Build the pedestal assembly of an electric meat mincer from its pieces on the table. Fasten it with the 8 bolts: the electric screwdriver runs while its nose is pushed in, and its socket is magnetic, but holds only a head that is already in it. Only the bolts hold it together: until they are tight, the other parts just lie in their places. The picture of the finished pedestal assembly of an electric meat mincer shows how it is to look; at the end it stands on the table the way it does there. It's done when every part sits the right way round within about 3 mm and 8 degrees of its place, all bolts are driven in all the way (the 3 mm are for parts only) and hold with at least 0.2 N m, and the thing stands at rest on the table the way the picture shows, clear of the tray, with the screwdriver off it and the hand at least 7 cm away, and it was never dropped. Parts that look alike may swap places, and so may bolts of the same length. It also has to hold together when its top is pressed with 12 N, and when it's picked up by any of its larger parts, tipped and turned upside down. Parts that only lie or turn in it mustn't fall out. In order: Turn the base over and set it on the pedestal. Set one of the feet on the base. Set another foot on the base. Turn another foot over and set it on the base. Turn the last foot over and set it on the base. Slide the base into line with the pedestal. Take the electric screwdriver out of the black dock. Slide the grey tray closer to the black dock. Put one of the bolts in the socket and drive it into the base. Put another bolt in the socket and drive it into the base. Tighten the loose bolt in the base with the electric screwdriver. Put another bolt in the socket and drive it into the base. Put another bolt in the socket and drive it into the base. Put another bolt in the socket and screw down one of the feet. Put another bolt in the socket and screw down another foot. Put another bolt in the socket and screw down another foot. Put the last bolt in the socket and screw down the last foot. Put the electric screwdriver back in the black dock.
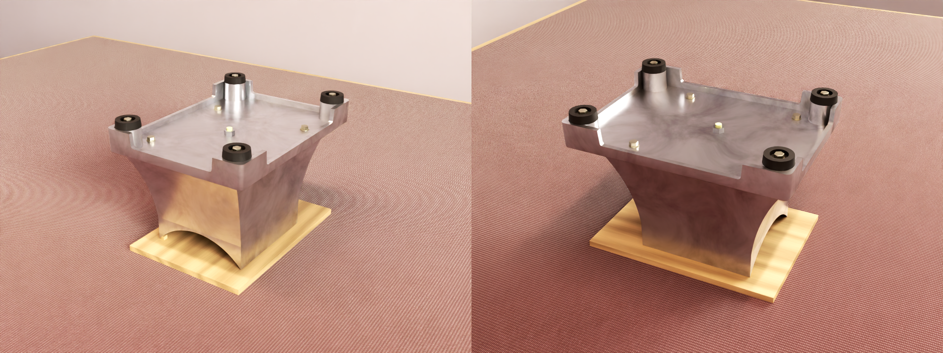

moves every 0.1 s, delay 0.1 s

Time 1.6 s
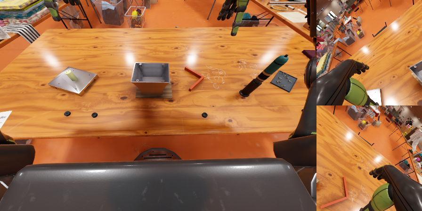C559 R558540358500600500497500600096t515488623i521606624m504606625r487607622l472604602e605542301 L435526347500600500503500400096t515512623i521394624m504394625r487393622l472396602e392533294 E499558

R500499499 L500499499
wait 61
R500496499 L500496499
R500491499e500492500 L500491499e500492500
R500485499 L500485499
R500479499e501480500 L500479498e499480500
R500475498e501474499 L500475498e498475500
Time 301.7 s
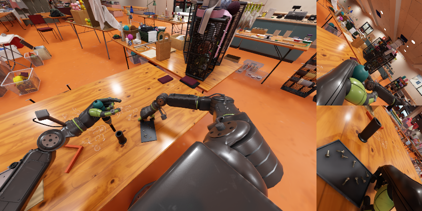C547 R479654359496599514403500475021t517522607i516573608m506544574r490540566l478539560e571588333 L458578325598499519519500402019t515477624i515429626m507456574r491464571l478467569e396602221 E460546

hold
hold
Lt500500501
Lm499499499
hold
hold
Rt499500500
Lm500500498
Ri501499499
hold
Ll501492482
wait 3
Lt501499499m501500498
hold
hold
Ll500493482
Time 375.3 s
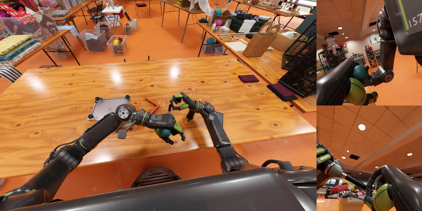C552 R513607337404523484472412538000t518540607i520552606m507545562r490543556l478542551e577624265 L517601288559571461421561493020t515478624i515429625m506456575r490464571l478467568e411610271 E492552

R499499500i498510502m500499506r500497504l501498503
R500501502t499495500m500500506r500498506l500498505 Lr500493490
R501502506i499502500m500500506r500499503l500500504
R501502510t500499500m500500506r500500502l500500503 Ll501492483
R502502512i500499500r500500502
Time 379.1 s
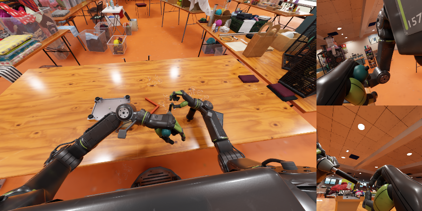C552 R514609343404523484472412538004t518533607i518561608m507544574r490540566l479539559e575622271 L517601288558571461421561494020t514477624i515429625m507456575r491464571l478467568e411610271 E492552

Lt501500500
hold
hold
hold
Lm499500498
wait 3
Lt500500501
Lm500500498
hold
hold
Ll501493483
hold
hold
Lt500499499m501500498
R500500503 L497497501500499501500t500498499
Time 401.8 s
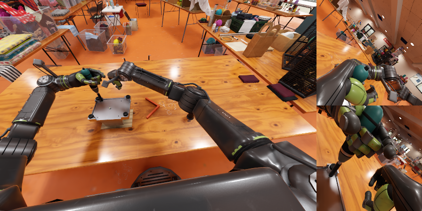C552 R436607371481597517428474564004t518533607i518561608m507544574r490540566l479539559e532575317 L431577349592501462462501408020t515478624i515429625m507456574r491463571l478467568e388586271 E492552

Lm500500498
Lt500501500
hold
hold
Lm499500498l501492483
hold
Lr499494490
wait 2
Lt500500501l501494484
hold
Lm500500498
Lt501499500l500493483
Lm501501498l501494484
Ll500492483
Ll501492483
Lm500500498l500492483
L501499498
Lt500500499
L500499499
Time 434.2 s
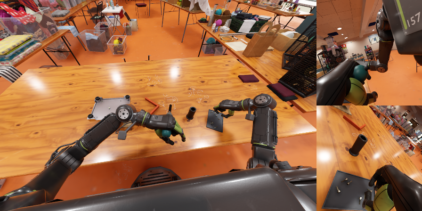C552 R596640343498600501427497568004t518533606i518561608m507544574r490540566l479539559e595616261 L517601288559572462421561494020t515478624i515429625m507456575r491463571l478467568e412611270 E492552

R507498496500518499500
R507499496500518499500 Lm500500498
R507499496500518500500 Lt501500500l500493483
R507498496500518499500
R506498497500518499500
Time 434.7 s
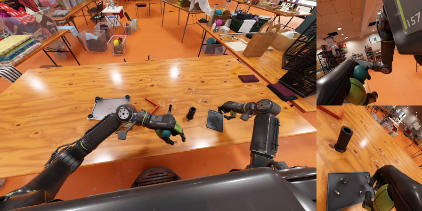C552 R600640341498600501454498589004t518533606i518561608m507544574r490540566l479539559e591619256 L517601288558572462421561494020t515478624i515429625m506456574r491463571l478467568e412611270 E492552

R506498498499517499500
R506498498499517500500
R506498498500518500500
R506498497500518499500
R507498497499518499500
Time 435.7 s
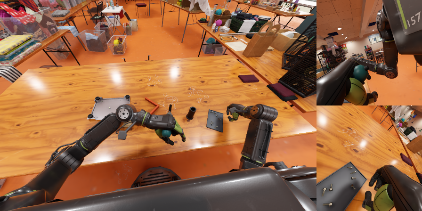C552 R607639339500600500516500599004t518533606i518561608m507544574r490540566l479539559e582624253 L517601288558572462421561494020t515478624i515429625m506456574r491463571l478467568e412611270 E492552

hold
hold
R499499499
Ll501492483
Lt501500500
Lm501501498
hold
hold
Lm500500498l500493483
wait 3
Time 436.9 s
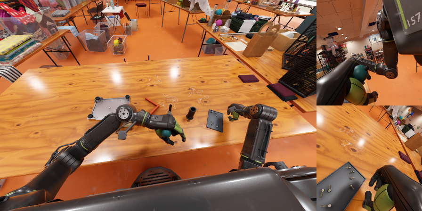C552 R608639339500600500518500598004t518533606i518561608m507544574r490540566l479539559e581624253 L517601288558572462421561494020t515478624i515429625m506457574r491463571l478467568e412611270 E492552

Lm499500498
hold
hold
Lm500499498
Lt499500500
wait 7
Lt500500499
hold
Lt501500500
hold
hold
Lm501500498
hold
hold
Lm500500498
hold
hold
hold
hold
R496503500500501500500 Lm499500498
R492508501500503500500
R488514502500504500500
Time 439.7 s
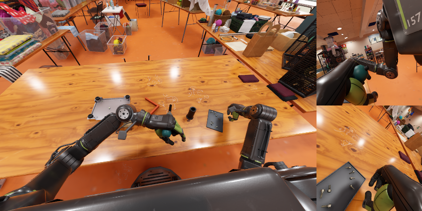C552 R608640339500600500519500598004t518533606i518561608m507544574r490540566l479539559e581625253 L517601288558572462421561494020t515478624i515429625m507456574r491463571l478467568e412611270 E492552

R485518502501506499500
R486519502501505499500 Lt499499501m500500498
R490515501500503500500
R495512500500502500500
R498510500 Lt500499500
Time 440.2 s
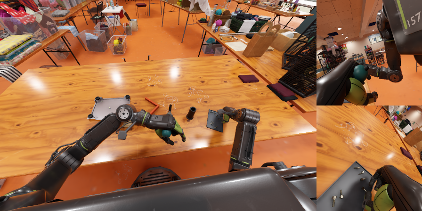C552 R601649341500600500527500596004t518533606i518561608m507544574r490540566l479539559e573627251 L517601288559572462421561494020t515478625i515429625m506456574r491463571l478467568e412611270 E492552

R500506499
hold
R499500499
Lt500499499m501500498
hold
Lt501499499
hold
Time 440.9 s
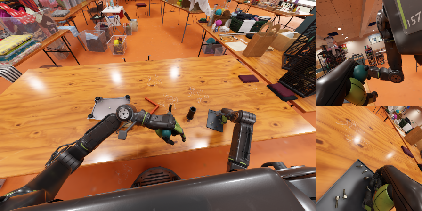C552 R601653341500600500528500596004t518533606i518561608m507544574r490540566l479539559e572628250 L517601288558572462421561494019t515477625i515429625m506456574r491463571l478467568e412611270 E492552

Lm500500498
Lt500501500
hold
Ri500501501
Lm499500498
Lt500501501
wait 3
Lt500499500l500492484
Lm500500498
hold
Ri499501501
Lt500499499
Lm501500498
hold
Lt500499500
hold
hold
Lm500500498
hold
Lm499500498
Ll500493483
Lt499500501
Lt499501501
hold
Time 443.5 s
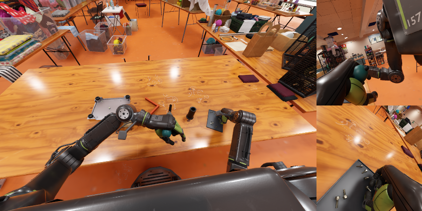C552 R601653341500600500528500596004t518533606i518561608m507544574r490540566l479539559e572628250 L517601288559572462421561494020t515478625i515429625m506456574r491463571l478467568e412611270 E492552

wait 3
Lt500499499
hold
Lm501499499
hold
Ri500502501 Lt501499500
Lm500500498
hold
Ri499501501
hold
hold
Lm499500498
hold
R500499499e508498496
Re525493489
Re538487485 Lm500500498
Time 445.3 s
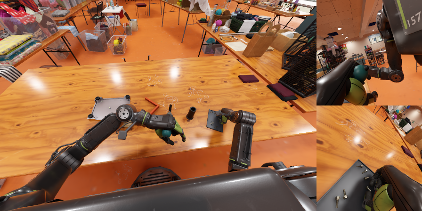C552 R601653341500600500528500596004t518533606i518561608m507544574r490540566l479539559e573628249 L517601288559572462421561494020t515477624i515429625m506456575r491463571l478467568e412611270 E492552

Re541484486 Lt499500500
Re541481488
Re541478491
Re539475494 Lt500501501
Re537472496
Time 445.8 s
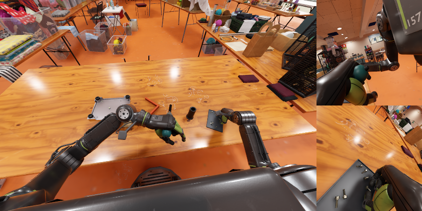C552 R601652341500600500528500596004t518533606i518561608m507544574r490540566l479539559e594618243 L517601288559572462421561494020t515477624i515429625m506456574r491463571l478467568e412611270 E492552

Re535470499 Ll501492483
Re534469502 Lm501500498
Re532467505
Re529466508 Lt500499499
Re525466510
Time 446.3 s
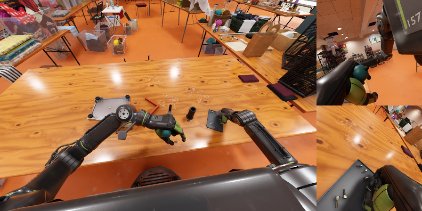C552 R601652341501600500528500596004t518533606i518562608m507544574r490540566l479539559e613602243 L517601288559572462421561494021t515479625i515429625m507456574r491463571l479467568e412611270 E492552

Re515478507 Lt500498499m500500498l500493483
hold
Lt500499500
Ri500500501 Lt501500500m499500498
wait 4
Lt500500501m500500498
hold
hold
hold
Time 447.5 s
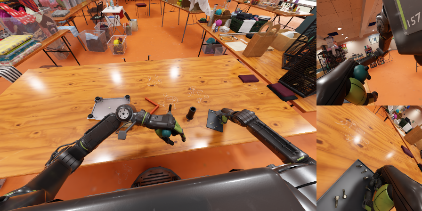C552 R601652341500600500528500596004t518533606i518561608m507544574r490540566l479539559e620592246 L517601288558572462421561494020t515477624i515429625m506456574r491463571l478467568e412611270 E492552

hold
Lt499499499m501500498
hold
hold
hold
Lm500500498
hold
hold
Lt500501500m499500498
hold
Ri500499500
Lt501500501
hold
Ri499500500
Lm500500498
Lt500499500
hold
hold
Lt500499499
Lm501500498
Lt500499499
hold
Lm500500498
hold
hold
Ri499501501 Ll500492484
Lt499500501
hold
Lm499500498
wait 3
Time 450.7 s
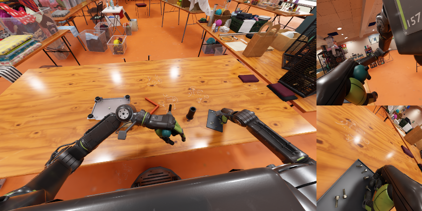C552 R601652341500600500528500596004t518533606i518561608m507544574r490540566l479539559e620593246 L517601288558572462421561494020t515478625i515429625m506456574r491463571l478467568e412611270 E492552

R499500500 Lm500500498
R499501500
R499502499
hold
R499503499 Lt501500499
Ll500493483
Ri500500501 Lm501500498
Rt501505498i501495498m500500499r500500499l500500499
R499504498t501510495i502491496m500500497r500500497l500500497
Rt501512494i502489495 Lm500500498
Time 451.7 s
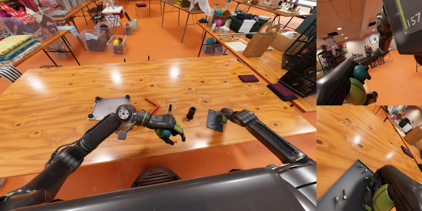C552 R601653342500600501528499596002t518534606i518560607m507544573r490540565l479539559e620593246 L517601288558572462421561494020t515478624i515429625m507456574r491463571l478467568e412611271 E492552

Rm500500497r500500497l501500497
R499502498t500504499i500497500m500500497r500500497
Rt500503500m500500497l501501498 Lt500500501
R500503498t500501501i500498500m500500497r500500497l500500498
R500504498t500503499i501496498m500500497l500500498
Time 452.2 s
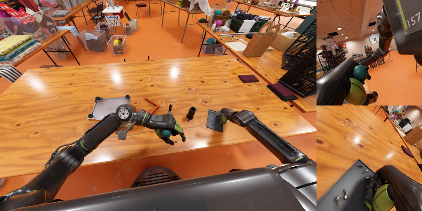C552 R601653342500600501528499596000t518540603i519555605m507544568r491540561l480539555e620593246 L517601288559572462421561494020t515478624i515429625m506456574r491463571l478467568e412611271 E492552

Rm500500497r500501497l500500498 Lm499500498
Rt500506497i501494497m500500497l500501498
Rt501507496m500501498r499501498 Lt499499500
Rm500501498r499501499l500501499 Lm500500498
Rt500508496i501492497l500501499
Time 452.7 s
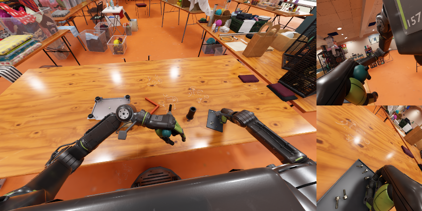C552 R601653342500600501528499596000t519540604i519554604m507545563r490541557l479540552e620593246 L517601288558572462421561494020t515478625i515429625m506456574r491463571l478467568e412611271 E492552

Rt500508497r500502499
Lt500499499
Rl500501500
Lt501499499
Lt501499500
Re482524492
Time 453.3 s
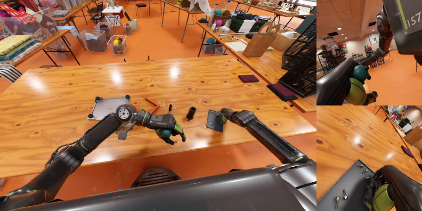C552 R601653342500600501528499596000t519540604i519554605m507545562r490543556l478542551e620593246 L517601288559572462421561494019t515477624i515429625m506456574r491463571l478467568e412611271 E492552

hold
Lt500500501m501500498
Rt500508496
R500503498498500500500 Lt500501500
R500502497
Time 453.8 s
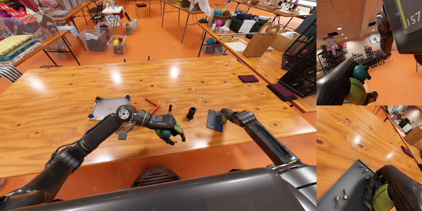C552 R601653342500600501528499596000t519540604i519554605m507545562r490543556l478542551e616599244 L517602288559572462421561494020t515477625i515429625m507456574r491463571l478467568e412611271 E492552

R499501497 Lm500500498l501492483
R499500497
R499498498
R499495499 Lm499500498
R499491500t501509495i502491495 Ll500493483
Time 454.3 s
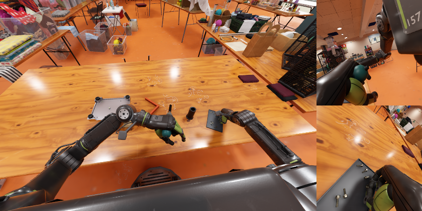C552 R601653341500600499528501596000t518540604i519554606m507545562r490543556l478542551e616599244 L517602288558572462421561494020t515478624i515429625m507456574r491463571l479467568e412611270 E492552

R499487500i502490495 Ll501492483
R499484500 Ll500493483
R499479499 Ll501492483
R500471499t501510495i502490494 Ll500493483
R496464499499499501500
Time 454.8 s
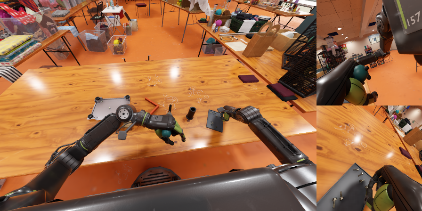C552 R601645341500600499528501596000t518540605i519553607m507545562r490543556l478542551e618596245 L517602288559572462421561494020t515478624i515429625m506456574r491463571l478467568e411611270 E492552

R490459500499496502500 Lt500499500
R480462500499492504500 Lm500500498
R469471500498489507500
R462478500498486509500
R459481501498485510500i502490493 Lm501500498
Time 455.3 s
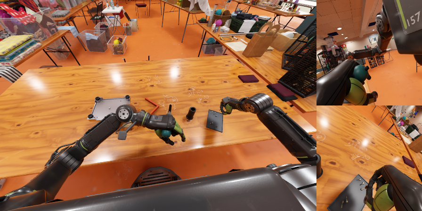C552 R590627341492600496515505599000t518541605i520554607m507545562r490543556l478542551e622589249 L517602288558572462421561494020t515477624i515429625m506456574r491463571l478467568e411611270 E492552

R459483501497484509500
R462485501497483508500
R463486501497483507500
R464488501497483506500
R464488502496483506500
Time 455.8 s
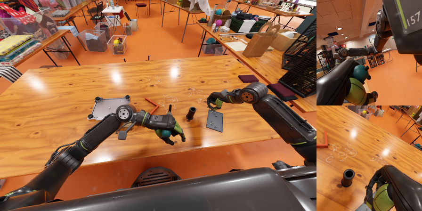C552 R571620341481597487486510599000t518541605i519554607m507545562r490543556l478542551e622586259 L517602288558572462421561494020t515477624i515429625m507456574r491463571l478467568e411611270 E492552

R464489502496483505500 Lt499500500m499500499
R465490502496483504500
R467491501495483504500
R469492502495483503500 Lm500500498
R471494502495483503500
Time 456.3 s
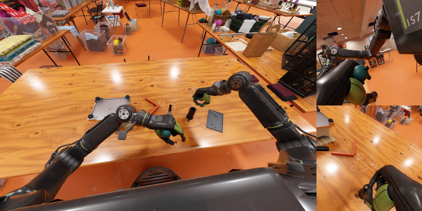C552 R552615342480594473454516588000t518541605i519554607m507545562r490543556l478542551e614590275 L517602288558572462421561494020t514477624i515429625m506456575r491463571l478467568e412611270 E492552

R472495502494483502500
R474496502494483502500 Lt500501500
R475496503494483502500
R476497503494484501500 Lt501500500
R476497503493484501500
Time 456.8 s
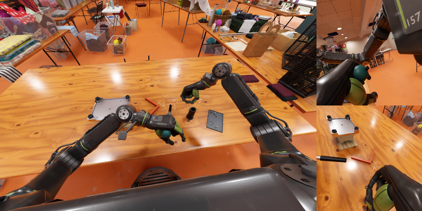C552 R538612343487589457428522566000t518541605i519554607m507545562r490543556l478542551e601593291 L517602287558572462421561494020t514478624i515429625m506456575r491463571l478467568e412611270 E492552

R477498504493484501500i502490492
R479499504493484501500t500509495
R480500503492484501500
R481500503491484500500e472487524 Lt500499501
R481501504491484500500t501509495e473482524 Lm500499498
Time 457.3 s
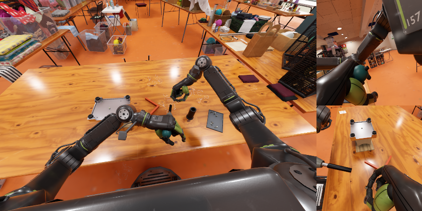C552 R526612345503581441410528534000t518541605i521554607m507545562r490543556l478542551e585591305 L517602287558572462421561494020t515478624i515429625m506456575r491463571l478467568e412611270 E492552

R482501503492484500500e472480522
R482500501492485501500e470481519
R483497495493488501500e477485514
R487494486496492500500e492492506 Lt500499499
R491492482498496500500e504496501
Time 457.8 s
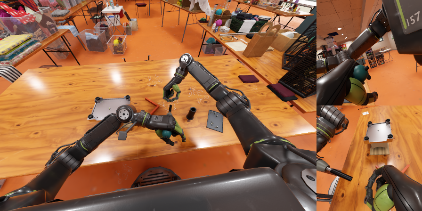C552 R518612345518572433405530506000t518541605i521554607m507545562r490543556l478542551e571582315 L517602287559571462421561494021t515478625i515429625m506456574r491463571l478467568e412611270 E492552

R495493484
R498495489500500500500e507498499
Lm501500498
Rt502509496
Lm500500498
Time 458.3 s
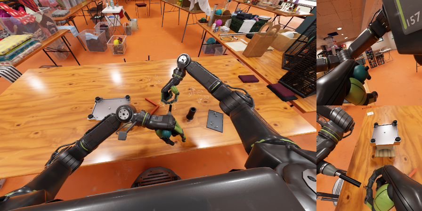C552 R516609339521571432405531502000t518541605i521553607m507545562r490543556l478542551e574580315 L517602287559572462421561494020t515477624i515429625m506456574r491463571l478467568e412611270 E492552

Ll500492484
Ri501489492
hold
hold
hold
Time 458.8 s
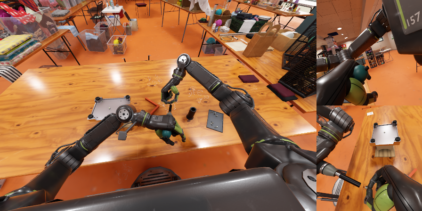C552 R516610339521570432405531502000t518541605i519554607m507545562r490543556l478542551e574580315 L517602287559572462421561494020t515477624i515429625m506456574r491463571l478467568e412611270 E492552

hold
hold
hold
Lt499500500
hold
hold
Lt500501500
Lm500501498
hold
hold
Ll500493483
hold
Lt501499500m500500498
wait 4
Lm499499498l501492483
hold
hold
Lt500499500m500500498
hold
R500497495 Ll500493483
R501495491e507498499 Ll501492483
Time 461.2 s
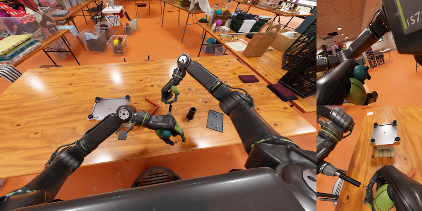C552 R516609339521570432405531502000t518541605i519554607m507545562r490543556l478542551e574580315 L517602287559572462421561494020t515477624i515429625m506456574r491463571l478467568e412611270 E492552

R501495492 Ll500493483
R499496494499501500500e505495500 Lm501500498l501492483
R499497495 Ll500493483
R499497496i503489491
R499498496
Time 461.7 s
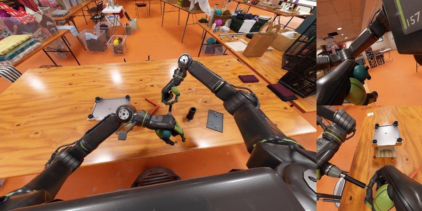C552 R516608336521570432405531503000t518541605i519554607m507545562r490543556l478542551e578579314 L517602287559572462421561494020t515477624i515429625m507456574r491463571l478467568e412611270 E492552

R498499496 Lt499500500m500500498
R499500496
R499500496
R499500496
R499500496 Lm499500498
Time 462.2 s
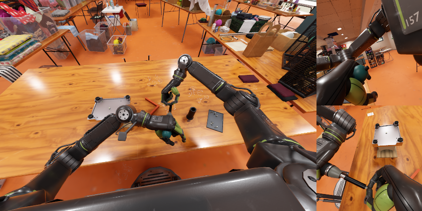C552 R516608335520570432405531503000t518541605i519554607m507545562r490543556l478542551e578579314 L517601287559572462421561494020t515477624i515429625m507456574r491463571l478467568e412611270 E492552

R499501496
Rt503508496
R500500496502501503500
R500499496504502507500t502508497
R501498496506504511500 Lm500500498
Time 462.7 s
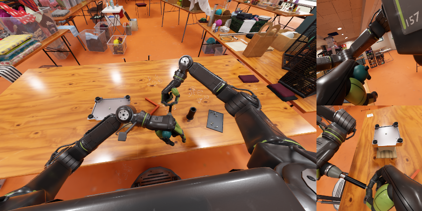C552 R516609335517572433404528505000t519540605i519553607m507545562r490543556l478542551e579580313 L517602287559572462421561494020t515477624i515429625m506456574r491463571l478467568e412611269 E492552

R501498497507506514500 Lt501500500
R502498497508507516500
R502498497508508516500t501505499i502492493m500500501
R501498497507508516500t500502500i501495496m500500502r500499501l501499501
R501498498506507517500t500501500i501497498m500499503r500499503l501499502 Lm501500498
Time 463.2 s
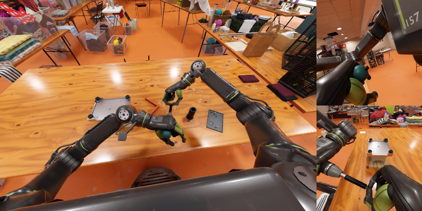C552 R515608335489581442402500519000t519540605i519554607m507545563r490543556l478542551e590585305 L517602287558572462421561494020t515478624i515429625m506456574r491463571l478467568e412611270 E492552

R501499498505507517500m500499504r500499503l501499503
R500499498504507517500r500499503l500499503
R500500498504507517500m499500503r500499502
R501500497504506517500t501502499i501495497 Lt499500500
R501500497504506517500t501503499
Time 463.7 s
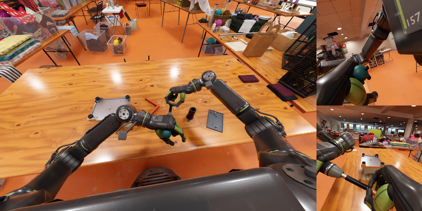C552 R515608335457577453410468530000t518540605i520554607m506544568r490541560l478540555e598593294 L517602287558571461421561494020t515478624i515429625m507456574r491463571l478467568e412611270 E492552

R500500498503506517500t501504499i501494496m500500499 Lm499500498
R500500498503506518500i501493496r500500499
R500500497504507518500t501505498r500501499l500500499
R500500497504507517500t501506497i500492495m500500499
R499500497503506517500t501507496m500500499r500501499
